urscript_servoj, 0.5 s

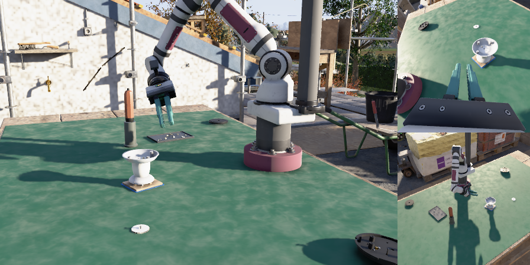R joints 41 38 111 18 88 20, 308 -57 139, 10 80 -59, 91 -31 -28, 14. Camera 615 1044 391, -33 -91 -24, -94 34 -1
servoj([0.7240, 0.6664, 1.9360, 0.3084, 1.5374, 0.3517])
rq_move(210)

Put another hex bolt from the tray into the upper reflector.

servoj([0.8898, 0.5253, 1.9392, 0.0461, 1.2670, 0.8571])
rq_move(220)
